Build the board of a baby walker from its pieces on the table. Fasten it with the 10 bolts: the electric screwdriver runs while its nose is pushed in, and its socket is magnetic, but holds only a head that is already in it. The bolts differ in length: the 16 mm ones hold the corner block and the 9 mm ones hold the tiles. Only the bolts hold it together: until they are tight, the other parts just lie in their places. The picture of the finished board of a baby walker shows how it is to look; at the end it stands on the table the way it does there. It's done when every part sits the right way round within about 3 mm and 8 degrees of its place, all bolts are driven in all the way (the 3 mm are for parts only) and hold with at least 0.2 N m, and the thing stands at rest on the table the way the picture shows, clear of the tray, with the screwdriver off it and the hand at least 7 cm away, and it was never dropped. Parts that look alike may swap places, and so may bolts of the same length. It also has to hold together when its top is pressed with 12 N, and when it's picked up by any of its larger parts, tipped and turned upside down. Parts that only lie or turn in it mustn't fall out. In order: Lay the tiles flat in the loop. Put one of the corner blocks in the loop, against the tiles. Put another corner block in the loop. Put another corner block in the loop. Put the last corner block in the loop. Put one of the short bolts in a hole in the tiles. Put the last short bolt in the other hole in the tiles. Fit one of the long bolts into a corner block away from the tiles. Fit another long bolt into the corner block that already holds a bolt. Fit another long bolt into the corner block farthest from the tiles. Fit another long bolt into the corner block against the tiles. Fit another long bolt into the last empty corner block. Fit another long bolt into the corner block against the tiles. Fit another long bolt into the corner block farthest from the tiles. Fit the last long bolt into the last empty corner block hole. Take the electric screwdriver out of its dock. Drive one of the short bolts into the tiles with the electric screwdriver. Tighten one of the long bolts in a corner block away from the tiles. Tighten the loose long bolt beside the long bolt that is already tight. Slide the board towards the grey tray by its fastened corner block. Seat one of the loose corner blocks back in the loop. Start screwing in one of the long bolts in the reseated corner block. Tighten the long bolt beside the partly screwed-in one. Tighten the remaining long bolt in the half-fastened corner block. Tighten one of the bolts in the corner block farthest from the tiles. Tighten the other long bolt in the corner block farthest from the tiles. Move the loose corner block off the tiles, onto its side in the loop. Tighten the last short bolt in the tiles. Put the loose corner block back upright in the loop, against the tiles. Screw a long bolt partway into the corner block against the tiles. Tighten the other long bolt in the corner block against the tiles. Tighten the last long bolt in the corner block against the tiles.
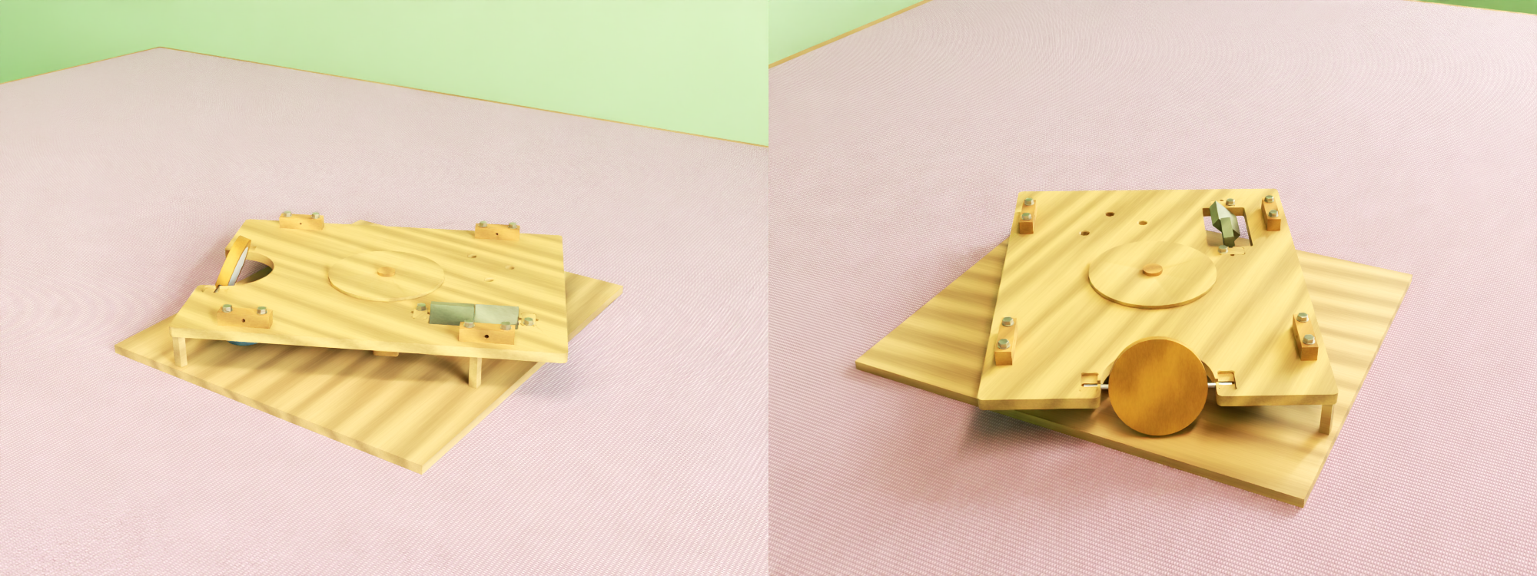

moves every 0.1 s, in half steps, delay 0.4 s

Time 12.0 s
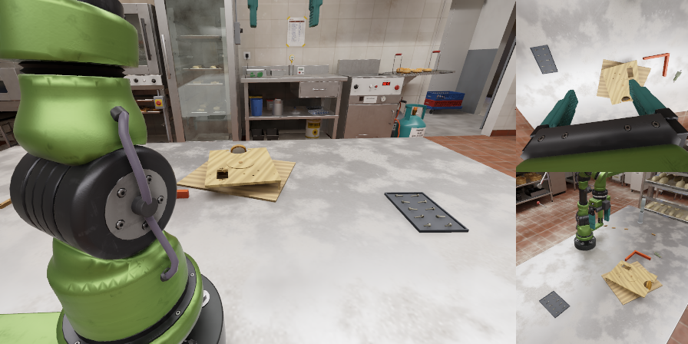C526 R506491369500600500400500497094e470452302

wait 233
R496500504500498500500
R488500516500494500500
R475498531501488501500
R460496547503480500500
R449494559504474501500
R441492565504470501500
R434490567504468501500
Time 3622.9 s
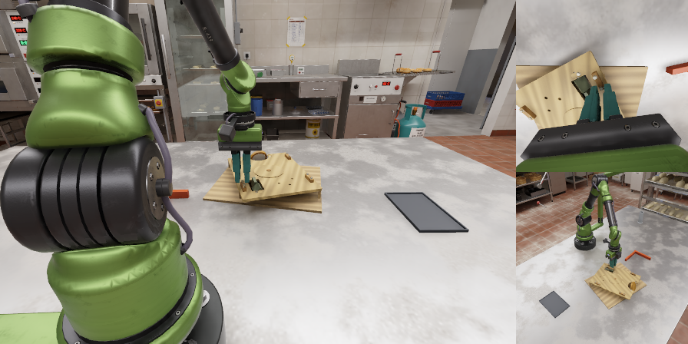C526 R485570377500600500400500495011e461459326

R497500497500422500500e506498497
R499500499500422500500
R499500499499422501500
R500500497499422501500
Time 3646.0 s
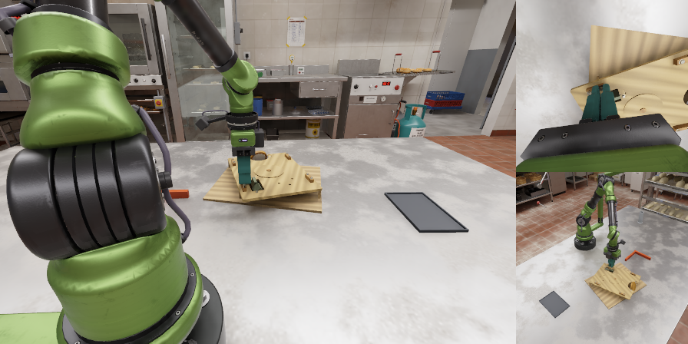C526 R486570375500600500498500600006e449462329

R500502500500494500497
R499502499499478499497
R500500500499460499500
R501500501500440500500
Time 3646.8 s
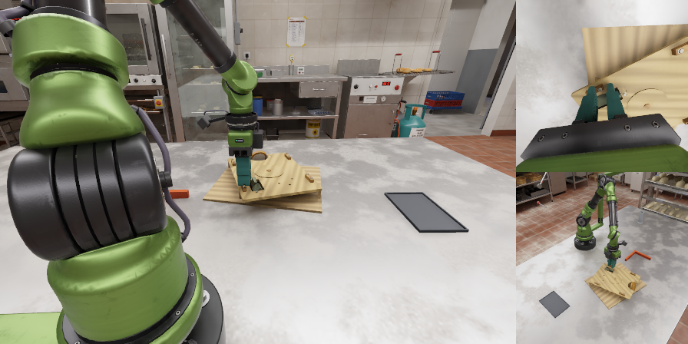C526 R486571375501600500501500600018e449463329

R499500504500422500497
R499500504500422500500
R499500501500422500500e511498497
R497500500500422500500
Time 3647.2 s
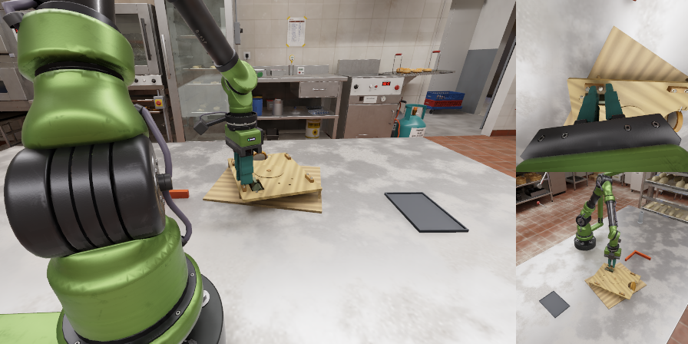C526 R486570376501600500448500586015e454461327

R494500500500422500500
R494500500500422500500
R496500499499422501500
R496500499499422501500
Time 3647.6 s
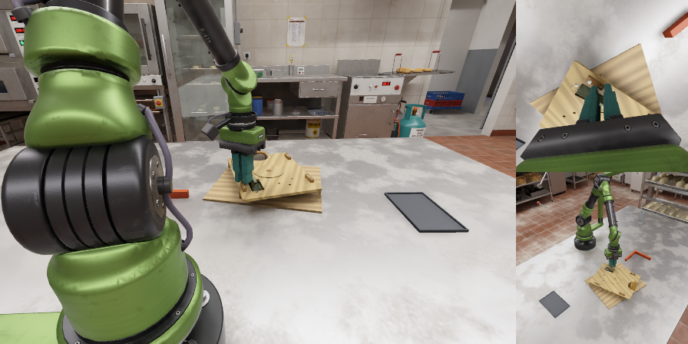C526 R486571376500600500410500543012e458460327

R494500500500422500500
R496502499500420500500
R497502497500420500500
R497500497500422500500
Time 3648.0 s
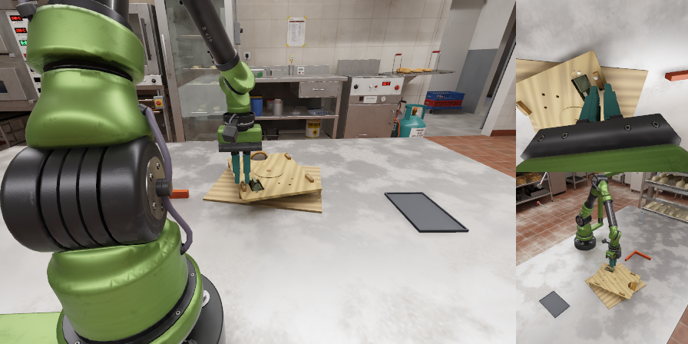C526 R485571376500600500401500487012e461459325

R498498496500422500500
R498498496500422500500
R498500496500422500500
R500500497500422500500
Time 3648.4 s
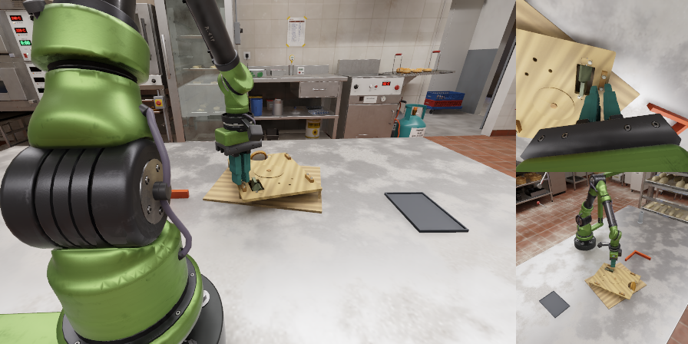C526 R484571376500600500425500434012e464459324

R501498496500422500500
R501500496499422501500
R501500499499428501500
R500500500500442500500
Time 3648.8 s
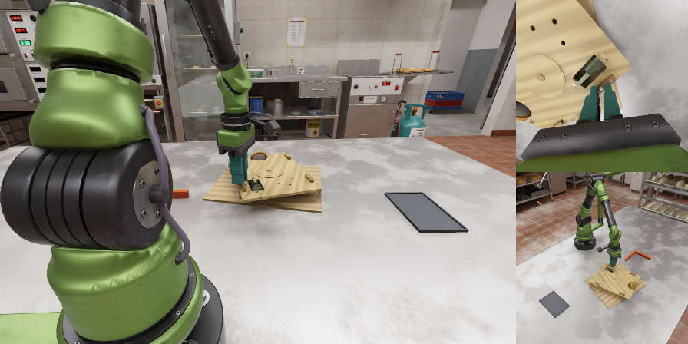C526 R483571375500600500473500404012e467458323

R500498500500460500500
R501500499500482500500
R500500500
hold
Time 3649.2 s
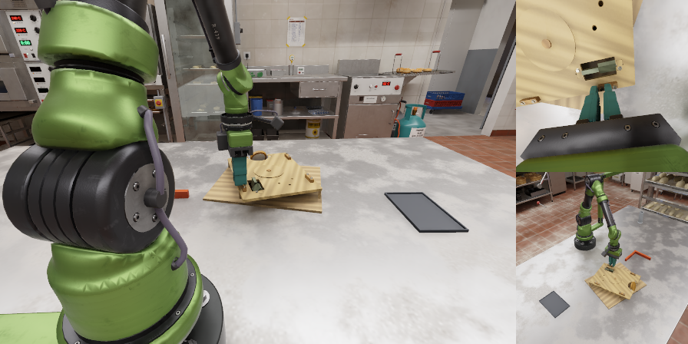C526 R483571375500600499528499404012e470458322

hold
hold
hold
hold
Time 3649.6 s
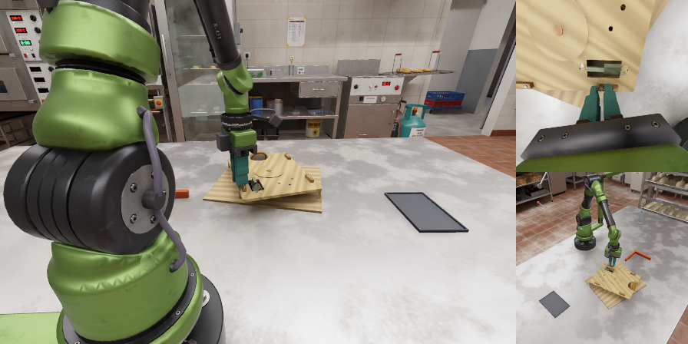C526 R483570375500600499545499411012e471458322

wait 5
R500500500500500500497
hold
hold
hold
R500500500500500500497
hold
R500500503
R500500503500510500500
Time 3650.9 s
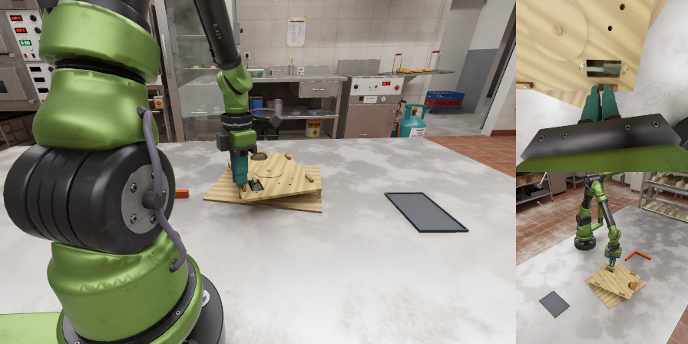C526 R483570374500600499545499411009e471458322

R500500503501524499500
R500500503501546499500
R500500503501566501500
R499500504501576501500e482502505
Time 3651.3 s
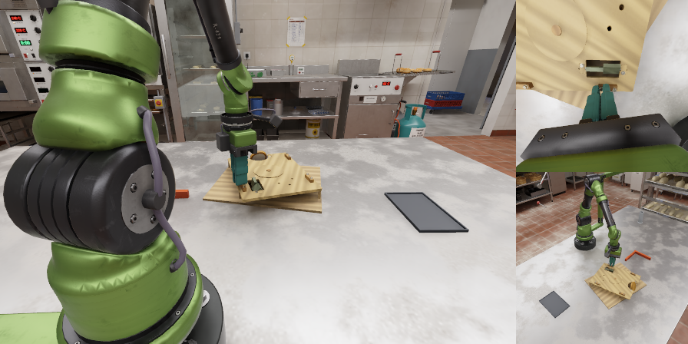C526 R483570374500600499544499410006e471458322

R500500506500578500500
R500500506499578499500
R502500507501578499500
R503500506501578499500
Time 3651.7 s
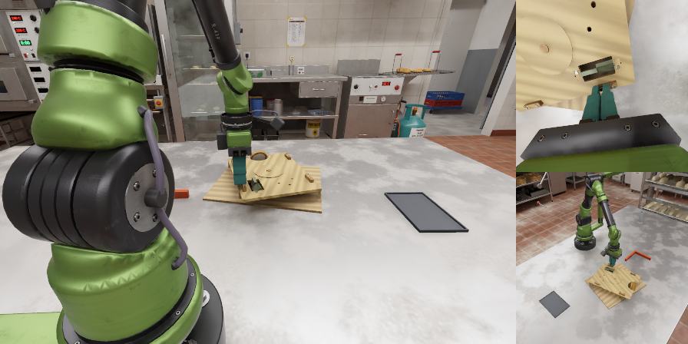C526 R483570375500600499508500400006e470458322

R503500506501578499500
R504500504501578499500
R504502504501578499500
R504502504503578500500
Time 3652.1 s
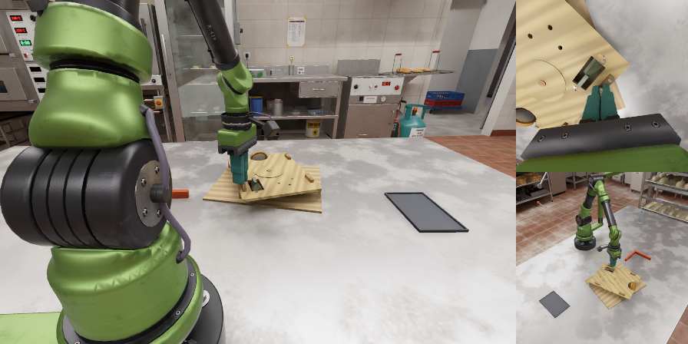C526 R483570376500600499452499412006e466458324

R506500503501578499500
R506500503500578500500
R506500503500578500500
R506500503501578499500
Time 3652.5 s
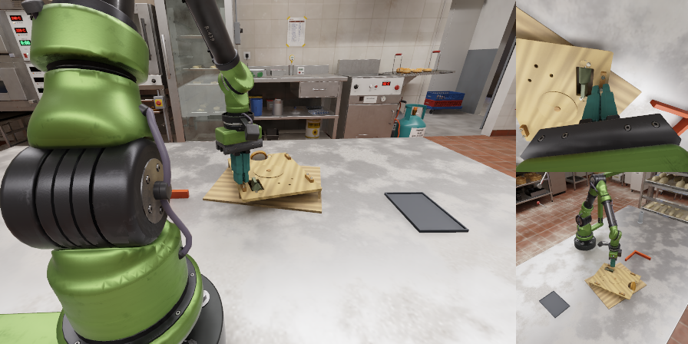C526 R484570376500600499412500453006e464459325

R506500503501578499500
R507500501501578499500e478504507
R506500500501578499500
R504500498501578499500
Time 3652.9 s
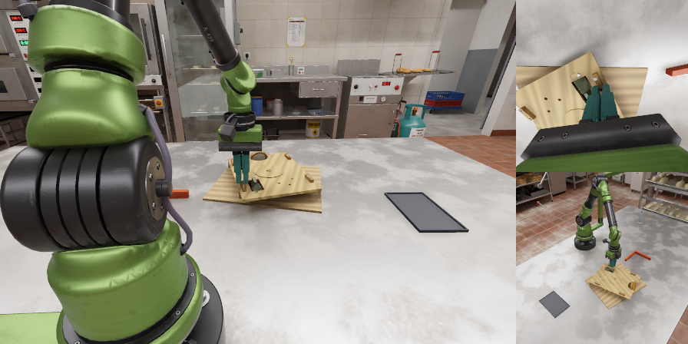C526 R485571376500600499400500509006e461459326

R504500498501580499500
R506500497501580499500
R503500497501578499500
R503500497501578499500
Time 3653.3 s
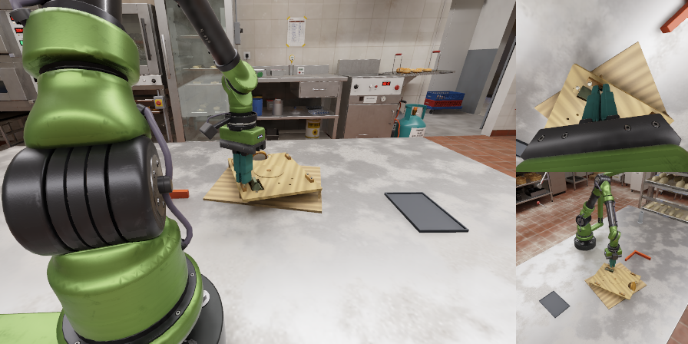C526 R486571376500600499422500562006e457460327

R501500496500578500500
R500500497500568500500
R501500499500552500505
R500500500501532499500
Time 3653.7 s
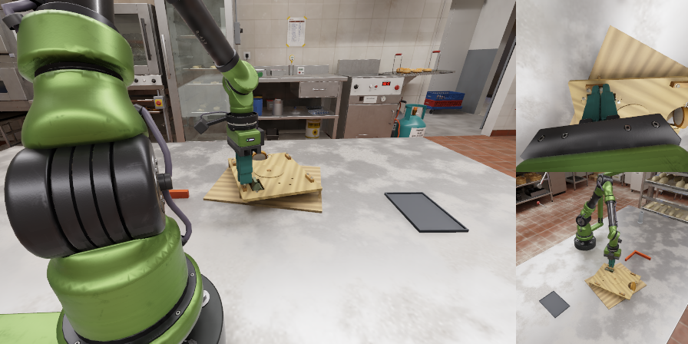C526 R486571375500600500469500595006e453461328

hold
R500500500500502500500
hold
R500500500500490500500
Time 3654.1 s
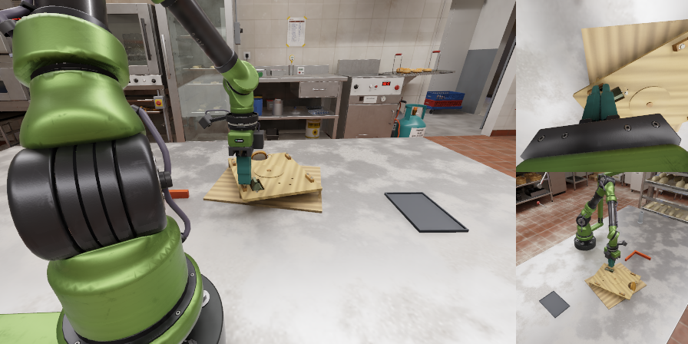C526 R486571375500600500513500599006e449463329

R501500501500474500500
R500500503500454500500
R499500504500434500500
R497500503500424500500e517494496
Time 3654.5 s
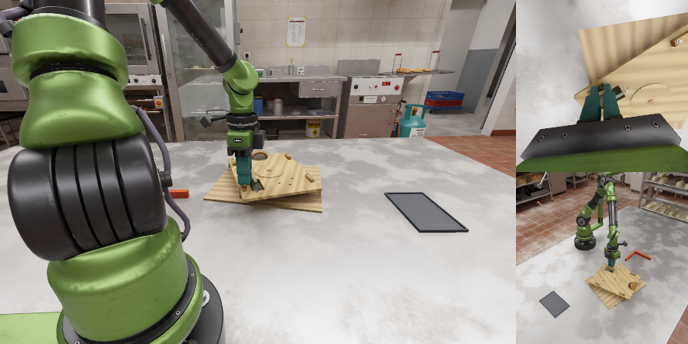C526 R486570375500600500516500599011e448463329

R499500501500422500500
R497500503500422500500
R499500504500422500500
R497500503500422500500
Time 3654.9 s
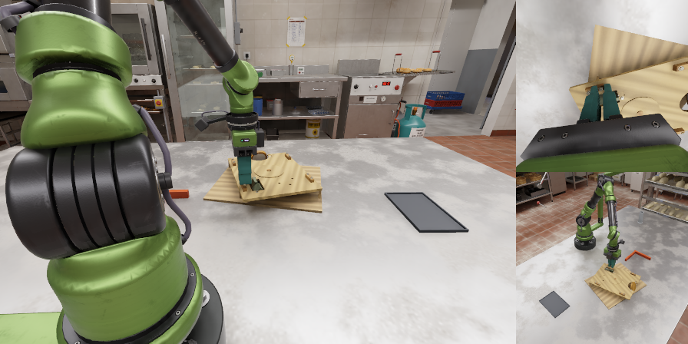C526 R486571375500600500477500597011e451462328

R497500503500422500500
R497500503500422500500
R496500502500422500500
R494498500499422499500
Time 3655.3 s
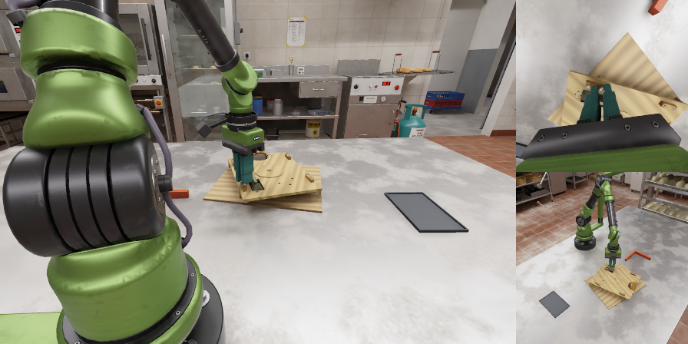C526 R486571376500600500428500569011e455461327

R496498499499422499500
R497500500499422501500
R497500500499422501500
R496500499500422500500
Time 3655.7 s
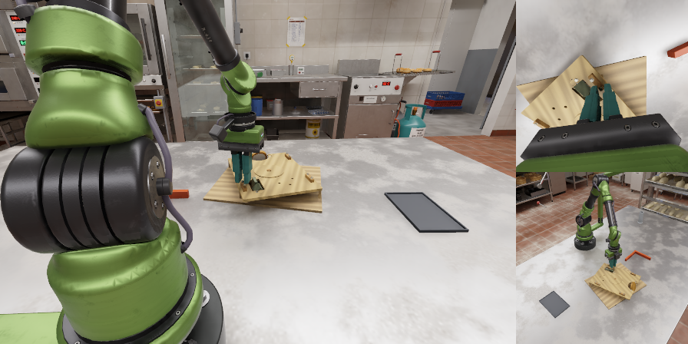C526 R485571377500600500403500526011e459460326

R496500499500422500500
R497500497500422500500
R498498496500420500500
R498500496500420500500
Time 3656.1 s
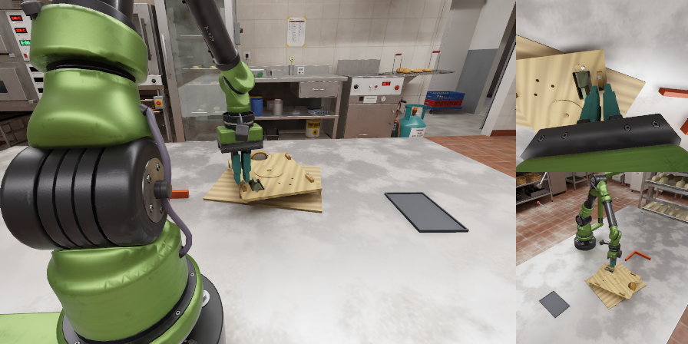C526 R484570377500600499405500469011e463459325

R498500496499422501500
R498500496499422501500
R500500497500422500500
R500500497500422500500e504498496
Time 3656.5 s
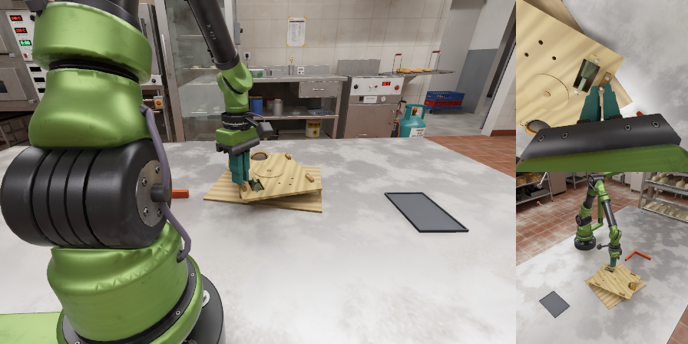C526 R484570376500600500444500417011e466458324

R500498497500422500500
R500498497500432500500
R500500497500448500500
R500500497500468500500
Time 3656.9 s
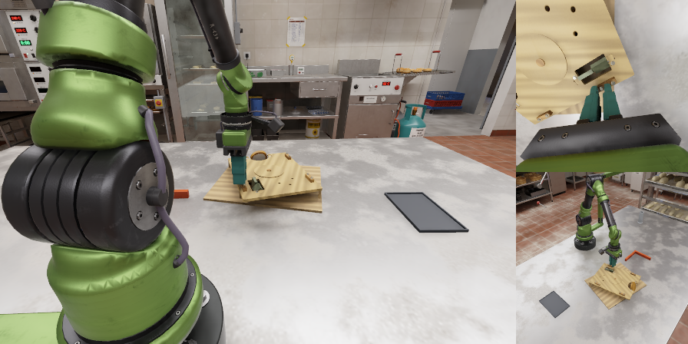C526 R483570375500600499499499400011e469458322

R501500499500486500500
R500500500
hold
hold
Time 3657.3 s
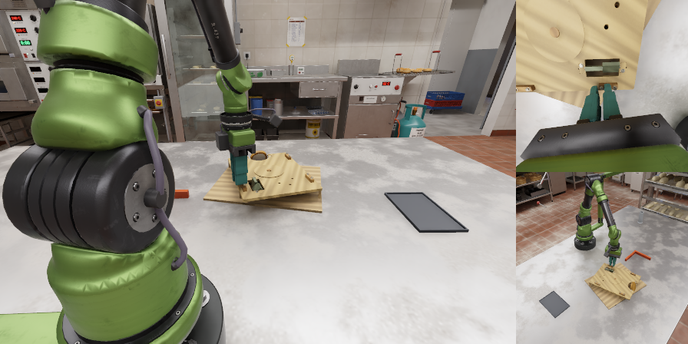C526 R483570375500600499539499408011e470458322

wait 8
R500500500500500500497
R500500500500500500508
hold
hold
R500500500500500500497
R500500500500500500497
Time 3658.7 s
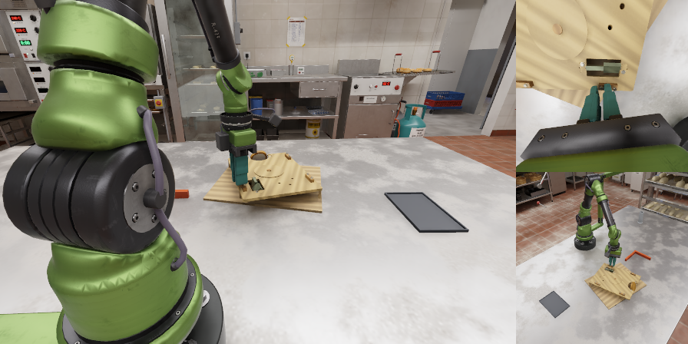C526 R483570374500600499545499411011e470458321

hold
hold
hold
hold
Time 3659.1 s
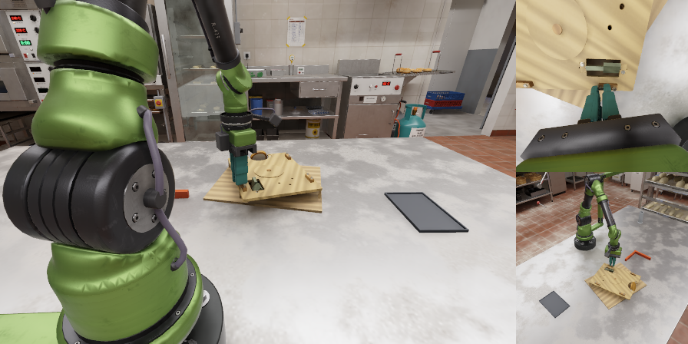C526 R483570374500600499545499411009e470458321

R499500501500508500500
R499500501500522500500
R499500504500542500500
R499502504500562500500
